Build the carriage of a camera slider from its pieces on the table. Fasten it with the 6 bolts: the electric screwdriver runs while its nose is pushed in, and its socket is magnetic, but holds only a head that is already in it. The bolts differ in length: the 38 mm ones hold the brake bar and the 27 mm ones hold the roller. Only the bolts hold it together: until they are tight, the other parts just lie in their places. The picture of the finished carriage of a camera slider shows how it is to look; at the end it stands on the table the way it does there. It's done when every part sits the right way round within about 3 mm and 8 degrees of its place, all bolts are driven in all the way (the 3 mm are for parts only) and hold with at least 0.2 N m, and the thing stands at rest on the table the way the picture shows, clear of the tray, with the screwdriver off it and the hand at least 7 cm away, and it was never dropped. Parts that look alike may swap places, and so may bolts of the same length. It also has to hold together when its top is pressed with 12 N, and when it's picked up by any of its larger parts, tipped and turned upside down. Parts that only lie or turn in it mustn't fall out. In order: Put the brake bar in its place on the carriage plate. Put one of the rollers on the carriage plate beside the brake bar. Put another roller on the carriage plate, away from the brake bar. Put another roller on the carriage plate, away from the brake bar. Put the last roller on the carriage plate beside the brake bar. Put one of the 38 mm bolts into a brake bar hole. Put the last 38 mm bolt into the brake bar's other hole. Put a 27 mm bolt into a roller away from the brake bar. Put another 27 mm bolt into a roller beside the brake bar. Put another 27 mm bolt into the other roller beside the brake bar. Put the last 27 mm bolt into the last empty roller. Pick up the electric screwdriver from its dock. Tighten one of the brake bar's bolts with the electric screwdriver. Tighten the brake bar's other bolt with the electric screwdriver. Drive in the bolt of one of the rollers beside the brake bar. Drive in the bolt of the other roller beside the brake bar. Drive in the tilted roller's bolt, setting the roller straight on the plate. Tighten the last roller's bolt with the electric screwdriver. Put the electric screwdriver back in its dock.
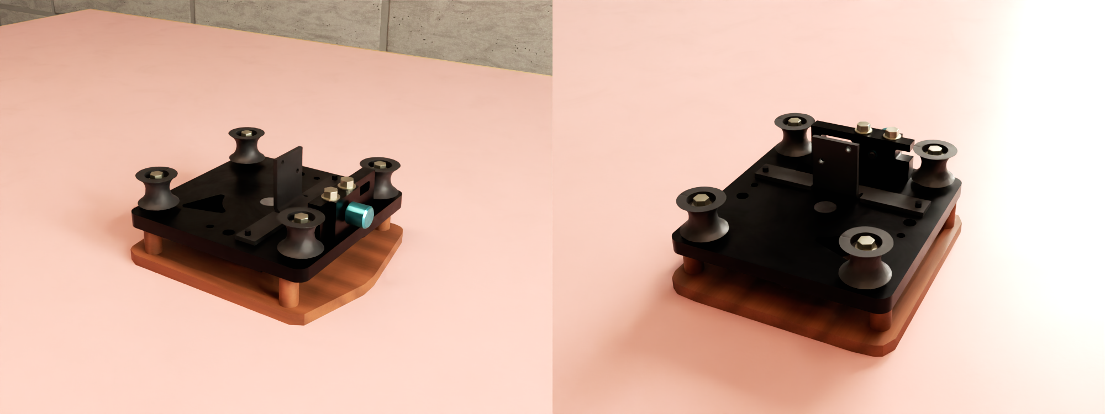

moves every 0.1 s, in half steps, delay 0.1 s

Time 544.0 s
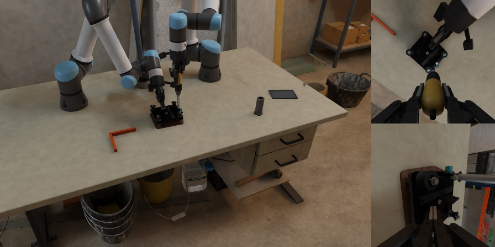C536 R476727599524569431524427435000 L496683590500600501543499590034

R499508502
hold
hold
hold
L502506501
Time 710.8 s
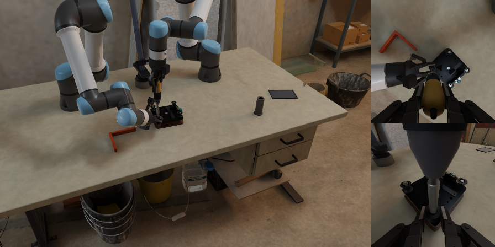C536 R471726572537553576590500456027 L472685574494600504544499590034

hold
hold
hold
L502508501
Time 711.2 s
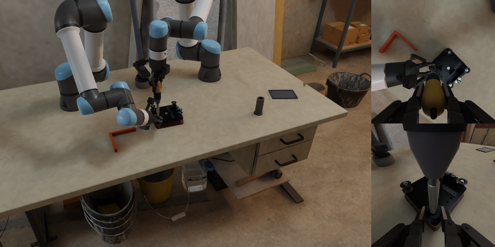C536 R471726572537554576590500456027 L472685574494600504544499590034

hold
hold
hold
hold
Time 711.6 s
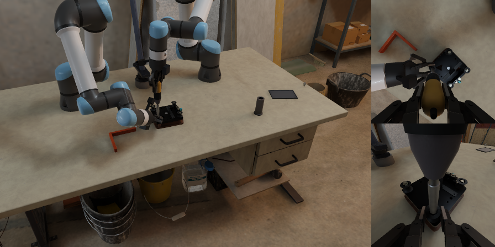C536 R471726572537554576590500456027 L472685574493600504544499590034

hold
hold
hold
hold
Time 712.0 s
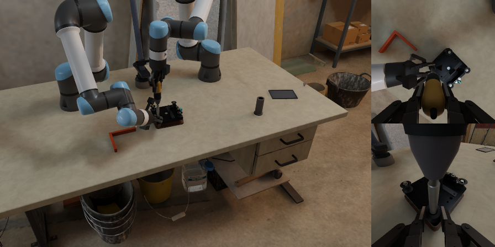C536 R471726572537554576590500456027 L472685574493600504544499590034

hold
hold
hold
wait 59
R500504500500500500514
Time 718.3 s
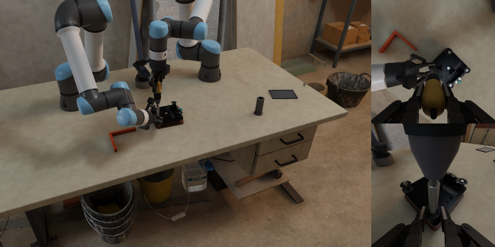C536 R471726572537554576590500456027 L472685574493600504544499590034

R500502500500500500512 L502502501
L500500500
hold
hold
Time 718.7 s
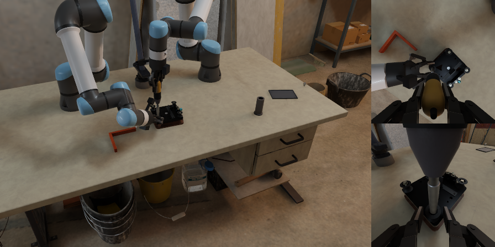C536 R471726572537553576590500456039 L472685573494600504544499590034

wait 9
R498496496
R493490485
R488482472
R485476465
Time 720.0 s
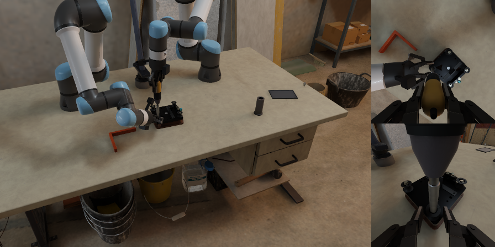C536 R471725571537554576590500456039 L472685573494600504544499590034

R480470462496504502495
R467464460492516509500
R460460467485528514492
R461466493475540515500
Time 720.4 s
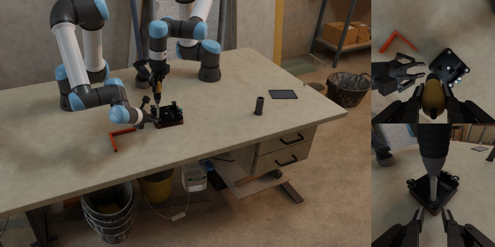C536 R464718562541559570586501449026 L472685573494600504544499590034

R469476520466544510493
R479486541458544505500 L501502503501500498500
R484494557450544499493
R491496569446542494500
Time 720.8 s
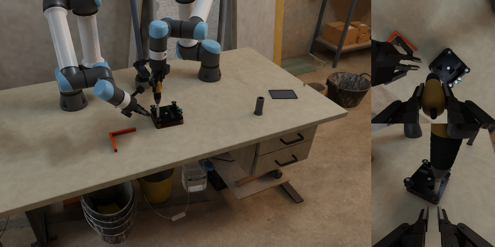C536 R459713565553574542569493428018 L472685574493600504544499590034

R496496573444540493497 L500502500
R501496579444540493500
R509496582445540496495
R520494587450540502500
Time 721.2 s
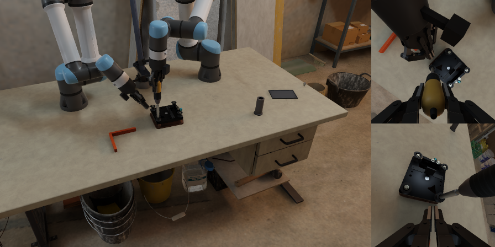C536 R457713580561579493544459420005 L472685574494600504544499590034

R532492588454540510500
R546492581461538521500
R554500569467536526500
R555518550472532527500
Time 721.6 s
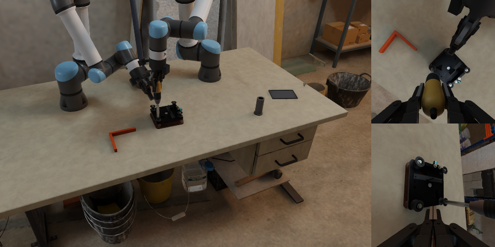C536 R464711598545574450526436428000 L472685574494600504544499590034

R549538524479524520500
R536550493489512509500
R523552477495502504500
R514542476
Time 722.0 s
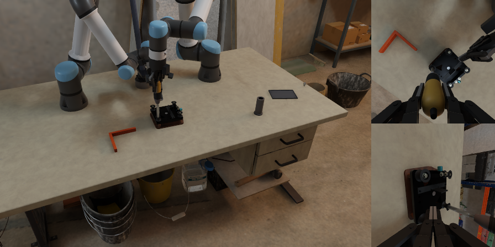C536 R474718603524570432523428434000 L472685574494600504544499590034

R507530483
R503514492
hold
hold
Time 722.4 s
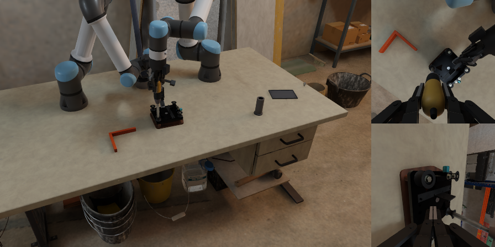C536 R476725599524569432524428435000 L472685574494600504544499590034

hold
hold
hold
hold
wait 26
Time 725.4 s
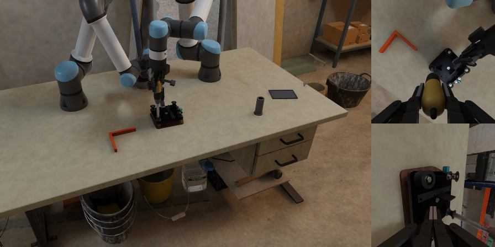C536 R476725599524569432524428435000 L472685574494600504544499590034

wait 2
R500508500
R500514500
R500516500
R501514498
R501512498
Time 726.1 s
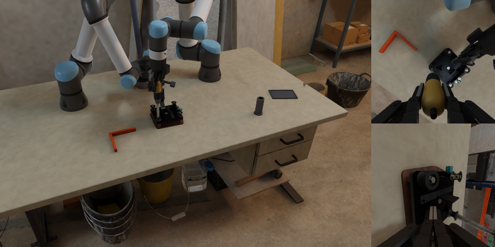C536 R476727599524569432524428435000 L472685574494600504544499590034

hold
R501510498502500501500
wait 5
R501508498
hold
hold
hold
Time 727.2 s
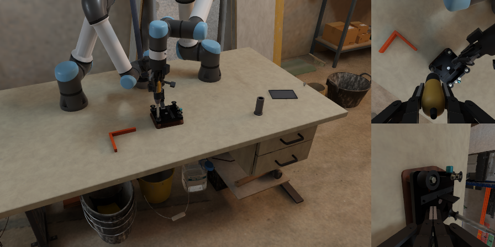C536 R476727599524569432524428435000 L472685574494600504544499590034

hold
hold
hold
hold
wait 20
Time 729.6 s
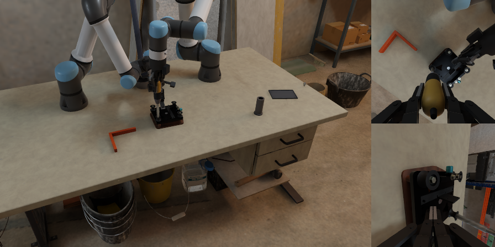C536 R476727599524569432524428435000 L472685574494600504544499590034

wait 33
L502504501
L501506503
L501506503
L502506501
L502508501
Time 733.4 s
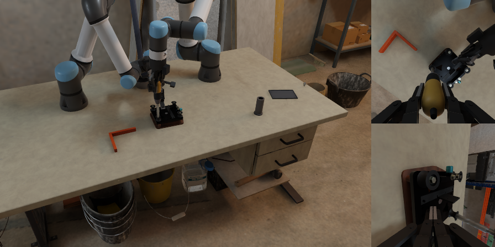C536 R476727599524569432524428435000 L472685574494600504544500590034

hold
hold
hold
hold
